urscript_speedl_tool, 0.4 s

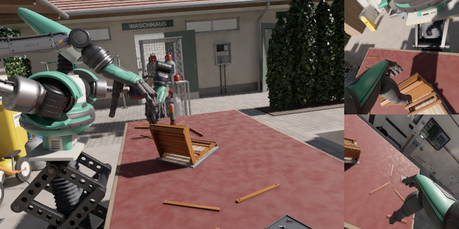R -121 128 643, 0 100 0, 99 0 14, 96, tips 15 -12 123, 21 106 124, 4 106 125, -13 107 122, -28 104 102. L -91 242 1036, 13 97 19, 56 -23 80, 72, tips 15 -3 125, 21 -90 126, 4 -90 125, -12 -91 122, -28 -91 109. Base. Camera 481, -2 22 97, 100 9 0

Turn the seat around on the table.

speedl(in_tool([0.000, 0.000, 0.000, 0.00, 0.00, 0.00]), a=5) # right
rq_move(0) # right
set_thumb([0.000, 0.000, 0.000]) # right
set_index([0.000, 0.000, 0.000]) # right
set_middle([0.000, 0.000, 0.000]) # right
set_ring([0.000, 0.000, 0.000]) # right
set_little([0.000, 0.000, 0.000]) # right
speedl(in_tool([-0.001, 0.000, 0.005, 0.00, 0.00, 0.00]), a=5) # left
rq_move(62) # left
set_thumb([0.000, 0.000, 0.000]) # left
set_index([0.000, 0.000, 0.000]) # left
set_middle([0.000, 0.000, 0.000]) # left
set_ring([0.000, 0.000, 0.000]) # left
set_little([0.000, 0.000, 0.000]) # left
set_base([0.000, 0.000, 0.000])
